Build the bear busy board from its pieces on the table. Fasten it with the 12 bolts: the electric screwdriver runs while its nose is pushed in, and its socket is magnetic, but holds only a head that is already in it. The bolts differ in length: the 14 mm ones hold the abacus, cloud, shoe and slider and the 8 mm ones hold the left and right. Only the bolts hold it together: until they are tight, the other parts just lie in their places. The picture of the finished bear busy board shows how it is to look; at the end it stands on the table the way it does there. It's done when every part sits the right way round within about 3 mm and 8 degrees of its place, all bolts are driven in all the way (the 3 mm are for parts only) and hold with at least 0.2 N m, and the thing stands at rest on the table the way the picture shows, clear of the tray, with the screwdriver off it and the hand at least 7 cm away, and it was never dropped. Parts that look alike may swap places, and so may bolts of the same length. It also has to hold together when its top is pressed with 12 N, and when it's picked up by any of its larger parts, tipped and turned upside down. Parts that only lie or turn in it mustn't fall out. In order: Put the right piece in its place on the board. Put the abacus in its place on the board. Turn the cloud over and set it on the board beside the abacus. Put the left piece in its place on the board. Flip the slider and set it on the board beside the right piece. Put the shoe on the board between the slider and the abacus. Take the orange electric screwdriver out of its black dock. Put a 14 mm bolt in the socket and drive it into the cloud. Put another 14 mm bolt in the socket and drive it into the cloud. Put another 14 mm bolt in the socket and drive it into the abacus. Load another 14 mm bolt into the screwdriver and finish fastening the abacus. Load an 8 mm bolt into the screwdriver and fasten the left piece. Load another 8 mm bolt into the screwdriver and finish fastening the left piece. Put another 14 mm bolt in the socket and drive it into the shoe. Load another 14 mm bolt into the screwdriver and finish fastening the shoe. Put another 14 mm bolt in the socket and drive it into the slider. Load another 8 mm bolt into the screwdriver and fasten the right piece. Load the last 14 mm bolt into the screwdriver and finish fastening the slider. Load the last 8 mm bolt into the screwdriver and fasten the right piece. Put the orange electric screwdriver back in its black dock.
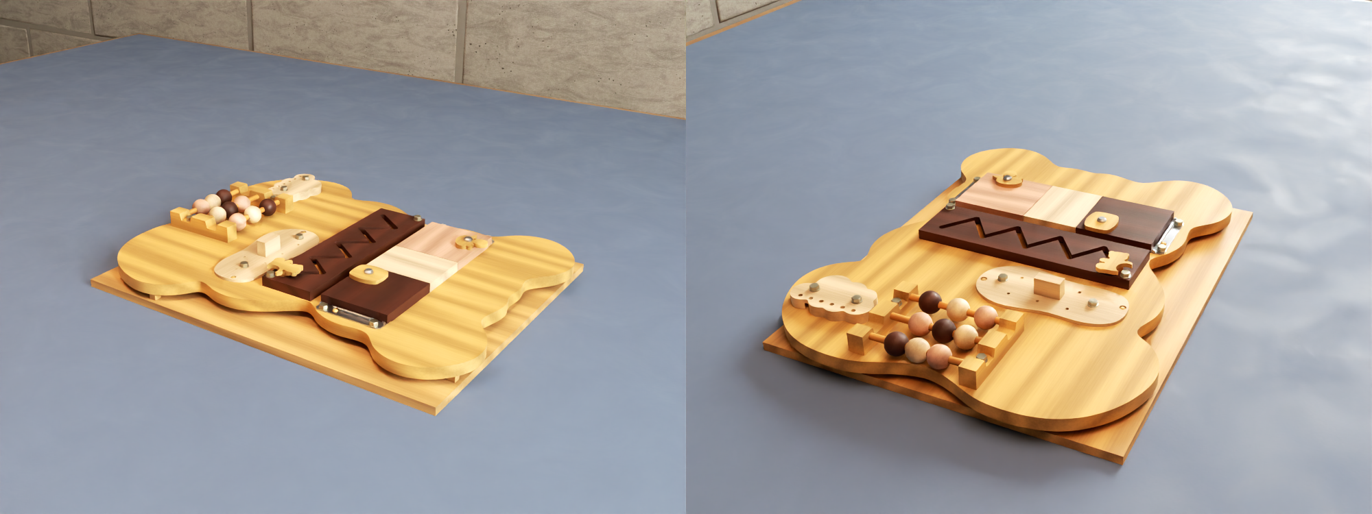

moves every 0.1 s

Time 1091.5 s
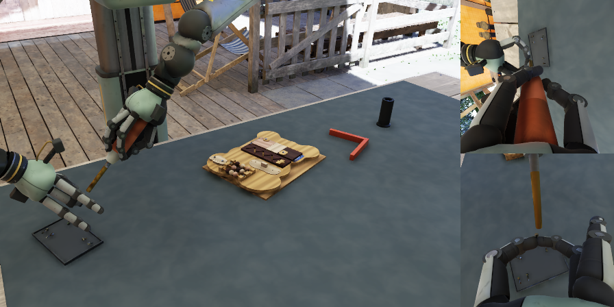C530 R418635441561571536551500414000t500492628i523589640m500506630r477588641e354546477 L440612453446577467566564540027t500515644i523500646m500470647r477499646e522534537

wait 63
L500498502
L497499503
L494499503
L495499502
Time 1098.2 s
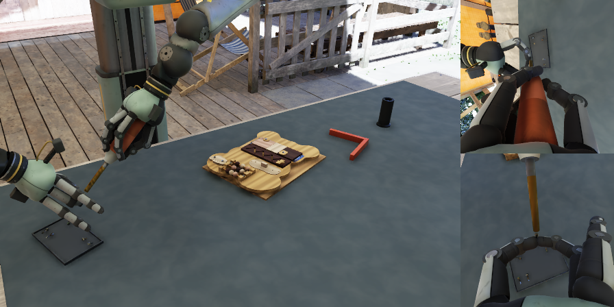C530 R418635441561571536551500414000t500492628i523589640m500506630r477588641e354546477 L439612454446577467566564540027t500515644i523500646m500470647r477499646e521535537

R500498502 L497500501
L498500501
L499500501
L499500501
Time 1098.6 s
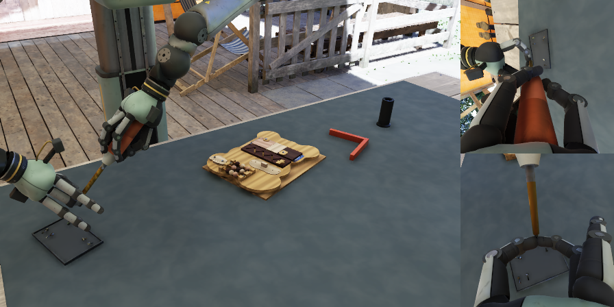C530 R417635441561571536551500414000t500492628i523589640m500506630r477588641e354546477 L438613453446577467566564540027t500515644i523500646m500470647r477499646e520535536

L499500501
L498501501
L497502501
L497502501r500500499
